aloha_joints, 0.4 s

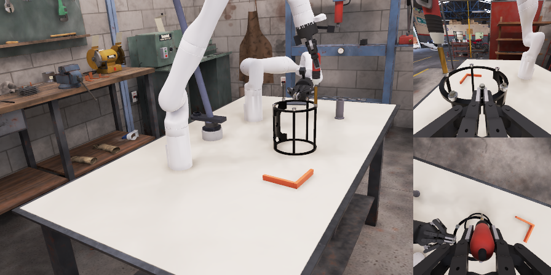R joints 19 28 -44 68 30 78 140, 487 28 367, 27 9 -96, 34 -94 0, 31. L joints -65 95 -82 131 24 20 77, 376 123 203, 7 -99 -13, -100 -7 0, 4. Camera 917 -1345 588, -54 77 -34, 83 55 -8
[-1.137, 1.663, -1.423, 2.282, 0.420, 0.350, 1.348, 0.04, 0.327, 0.497, -0.772, 1.190, 0.526, 1.362, 2.437, 0.36]

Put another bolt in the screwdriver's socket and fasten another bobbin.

[-1.135, 1.655, -1.415, 2.282, 0.424, 0.347, 1.348, 0.00, 0.347, 0.496, -0.780, 1.120, 0.519, 1.434, 2.464, 0.02]
